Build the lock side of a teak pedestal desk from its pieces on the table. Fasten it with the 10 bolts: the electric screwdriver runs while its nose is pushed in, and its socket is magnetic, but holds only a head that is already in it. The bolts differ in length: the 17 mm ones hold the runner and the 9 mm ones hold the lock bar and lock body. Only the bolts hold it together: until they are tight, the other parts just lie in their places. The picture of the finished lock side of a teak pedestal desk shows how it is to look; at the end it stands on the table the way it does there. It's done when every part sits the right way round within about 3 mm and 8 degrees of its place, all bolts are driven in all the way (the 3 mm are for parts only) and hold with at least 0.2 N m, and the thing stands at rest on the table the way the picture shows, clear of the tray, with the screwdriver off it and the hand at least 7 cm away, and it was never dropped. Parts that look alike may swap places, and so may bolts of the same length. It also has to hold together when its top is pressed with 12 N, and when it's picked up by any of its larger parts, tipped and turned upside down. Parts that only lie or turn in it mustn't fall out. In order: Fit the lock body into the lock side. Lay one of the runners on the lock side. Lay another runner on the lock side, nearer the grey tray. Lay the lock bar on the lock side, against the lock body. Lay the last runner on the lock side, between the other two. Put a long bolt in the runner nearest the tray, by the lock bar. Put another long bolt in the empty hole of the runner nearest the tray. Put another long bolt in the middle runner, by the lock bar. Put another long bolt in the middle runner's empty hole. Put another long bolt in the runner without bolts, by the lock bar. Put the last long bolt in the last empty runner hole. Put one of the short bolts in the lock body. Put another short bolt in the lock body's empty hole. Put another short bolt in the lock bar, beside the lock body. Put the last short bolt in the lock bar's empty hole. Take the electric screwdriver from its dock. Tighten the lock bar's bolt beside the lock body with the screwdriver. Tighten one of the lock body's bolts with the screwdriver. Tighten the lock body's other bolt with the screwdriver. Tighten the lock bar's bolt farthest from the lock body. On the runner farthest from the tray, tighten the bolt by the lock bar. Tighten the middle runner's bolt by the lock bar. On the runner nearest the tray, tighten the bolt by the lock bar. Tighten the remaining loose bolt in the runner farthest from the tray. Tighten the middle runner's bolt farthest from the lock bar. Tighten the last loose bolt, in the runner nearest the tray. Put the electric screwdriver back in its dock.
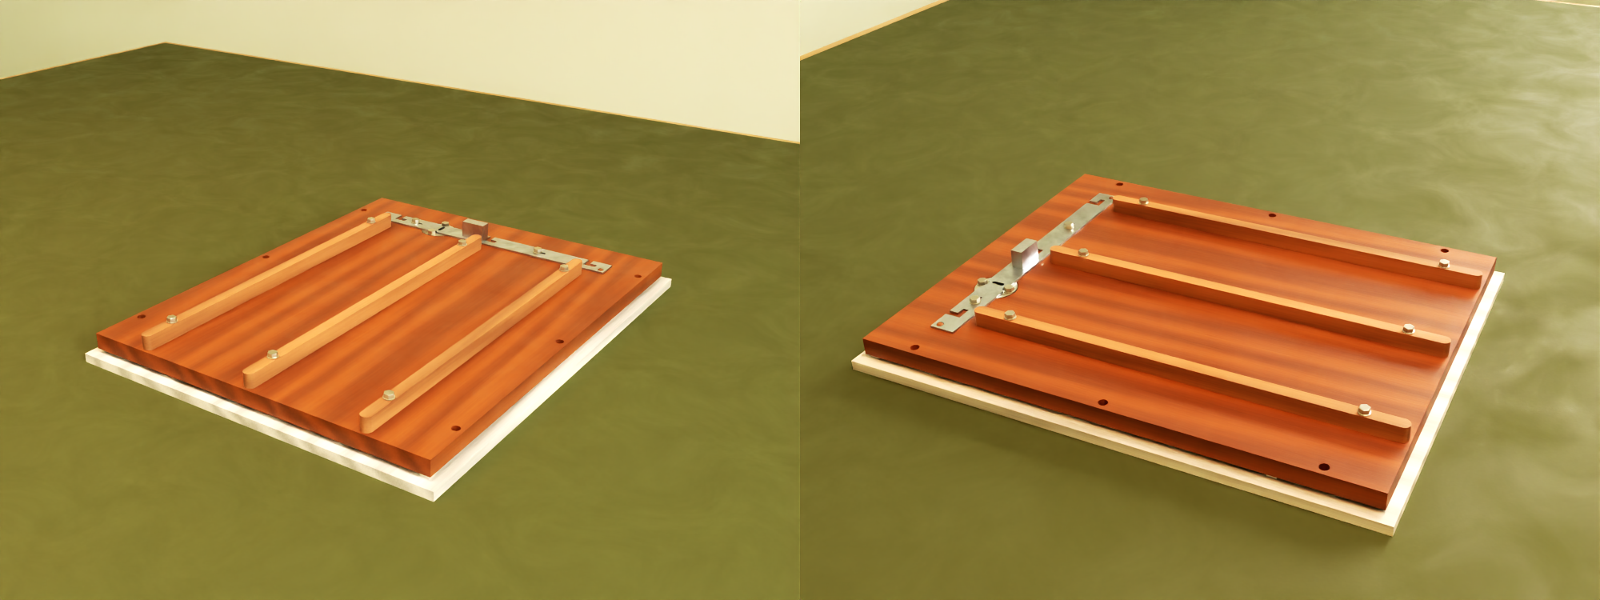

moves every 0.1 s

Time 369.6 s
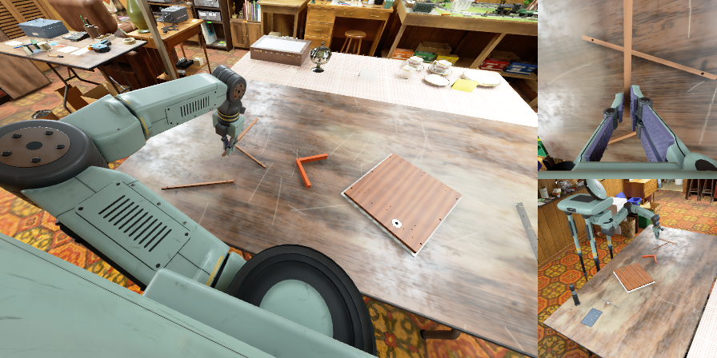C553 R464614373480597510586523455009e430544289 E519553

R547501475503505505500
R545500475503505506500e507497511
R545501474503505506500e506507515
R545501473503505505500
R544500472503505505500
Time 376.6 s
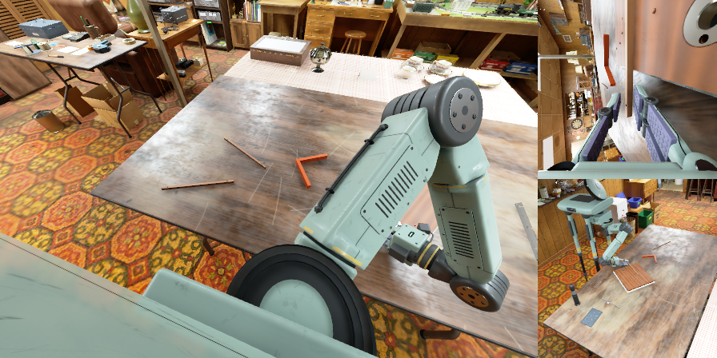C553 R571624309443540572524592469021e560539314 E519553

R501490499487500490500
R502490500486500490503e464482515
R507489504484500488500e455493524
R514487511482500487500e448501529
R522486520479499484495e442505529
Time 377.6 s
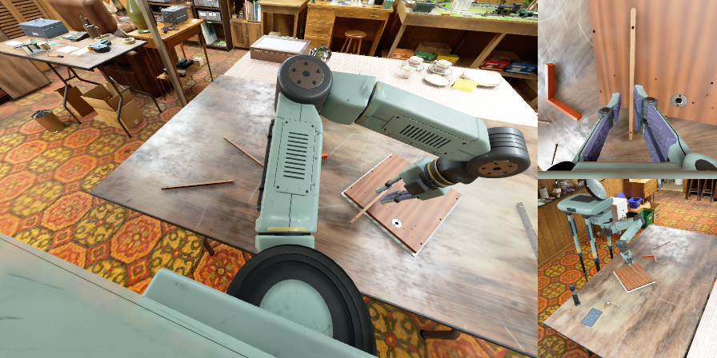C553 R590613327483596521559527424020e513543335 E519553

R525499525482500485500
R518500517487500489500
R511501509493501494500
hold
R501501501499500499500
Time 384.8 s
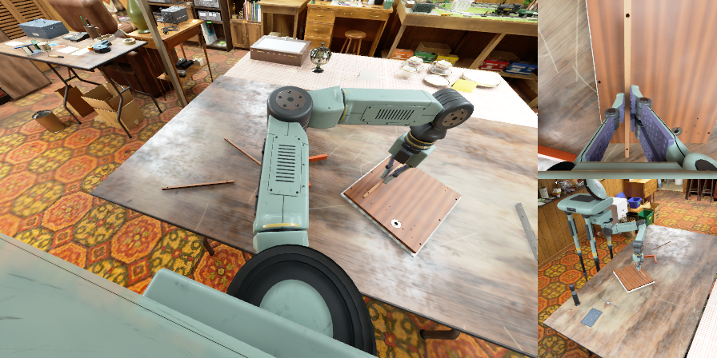C553 R601618347499600499561500421006e512557339 E519553

R516510523
R510512515
R505511507
R502508502
R500504500
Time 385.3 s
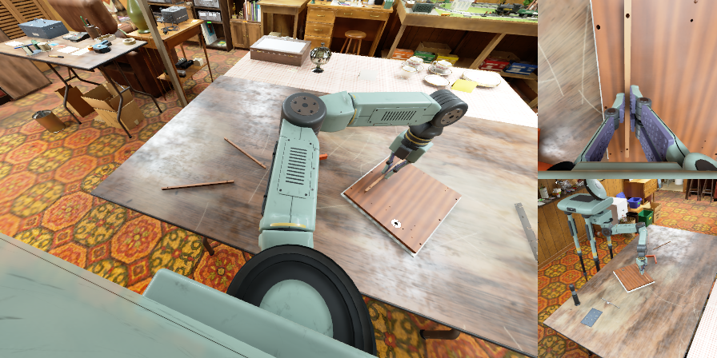C553 R606623355499600500561500421006e517560339 E519553

hold
hold
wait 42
R500501500
R500501501
R500502501
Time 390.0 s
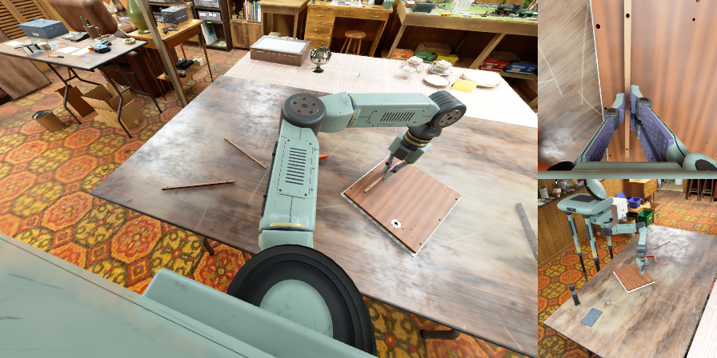C553 R606623355499600500561500421006e517560339 E519553

R500503501
R500503500
R500503500
R500500500
hold
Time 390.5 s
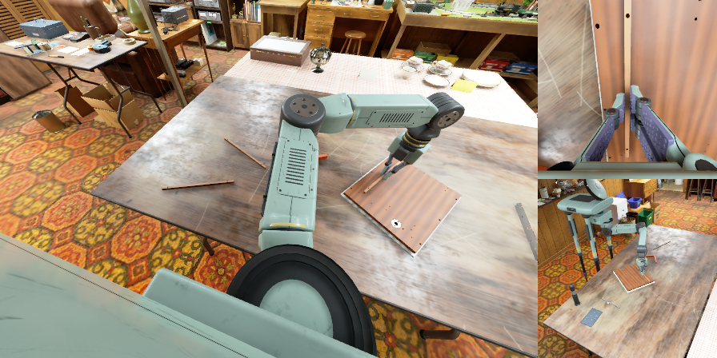C553 R606624355499600500561500421006e517561339 E519553

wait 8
R500500499
hold
R501500500500500500515
R500500500500500500509
R500500500
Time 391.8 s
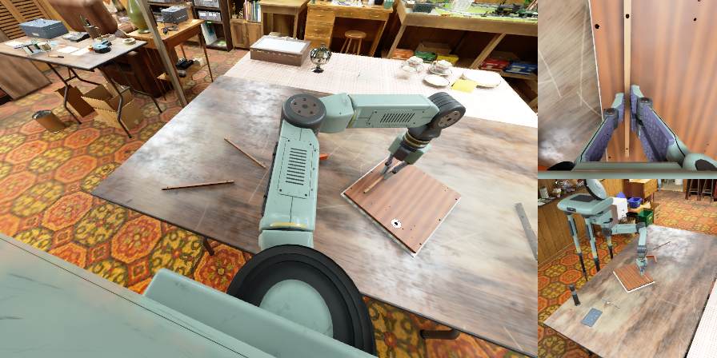C553 R606624355499600500561500421013e517561339 E519553

hold
hold
hold
hold
R500500500500500500505
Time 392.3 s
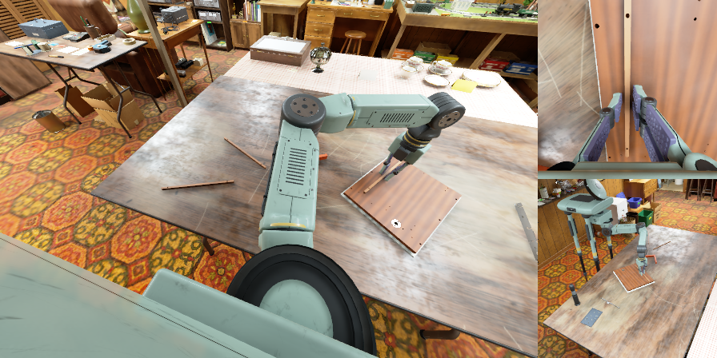C553 R606624355499600500561500421015e517561339 E519553

hold
hold
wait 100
R500499500
R498494500
R495488501500500500504
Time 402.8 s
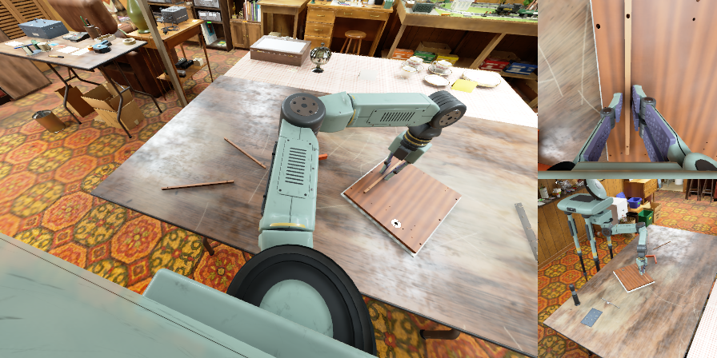C553 R606622355499600500561500421016e517560339 E519553

R489481503500502500500
R481479504499504500500
R469484506499508500500
R460492508500513500500
R455498510500515500500
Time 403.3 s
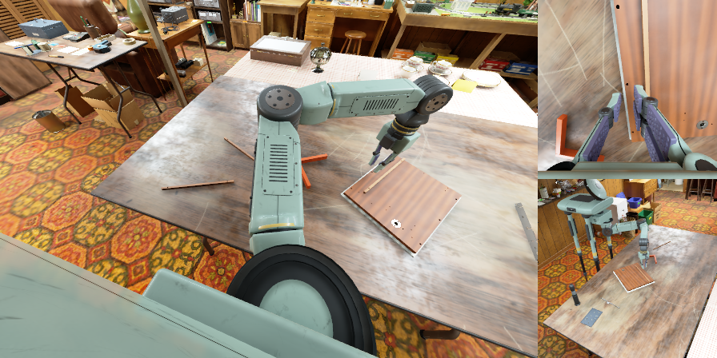C553 R591615358500600500549500413020e505556339 E519553

R451501511500516500500
R450502510500517500500
R449502510500517500500
R449501510499517501500
R450502510499516501500
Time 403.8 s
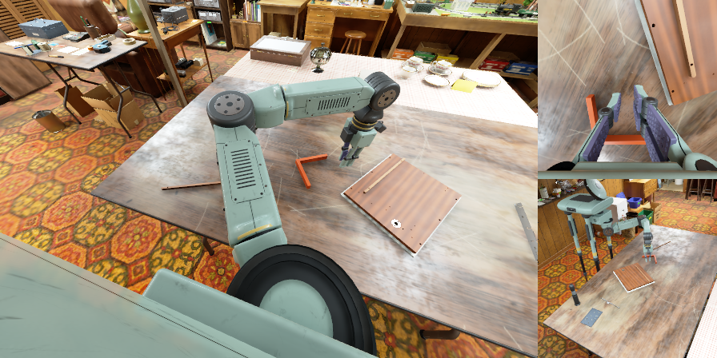C553 R565616363500600500520500402020e480557335 E519553

R451502510500516501500
R450502510500517501500
R451501510500517500500
R449501511499516500500
R450501510499516501500
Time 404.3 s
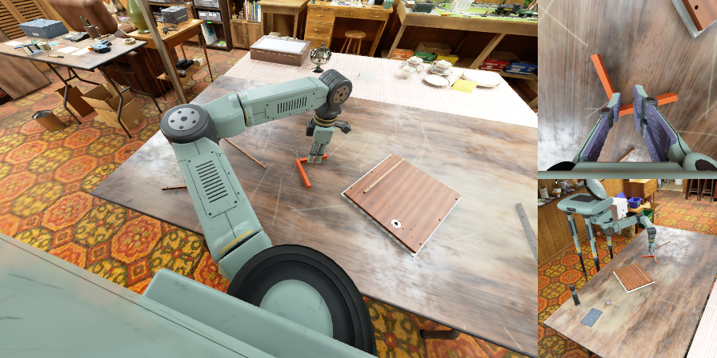C553 R538616368500600500490500400020e459560326 E519553

R448501510500517501500e468508480
R449501510500517500500
R451501510500516500500
R451501510500517501500
R449502510500517501500
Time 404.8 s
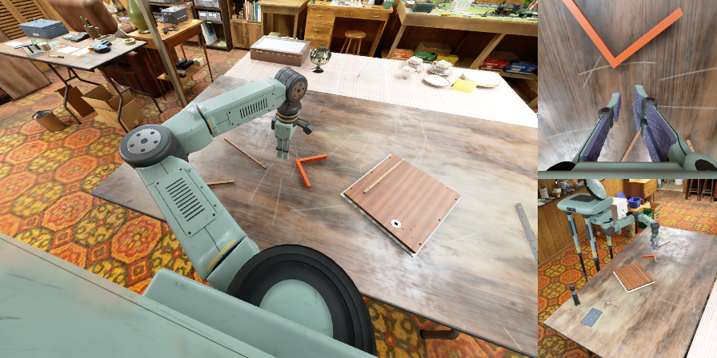C553 R511617372500600500460500408020e444564315 E519553

R450503510500516500500
R449504510500516500500
R452503509500516500500
R454502509500515501500
R464501507500512501500
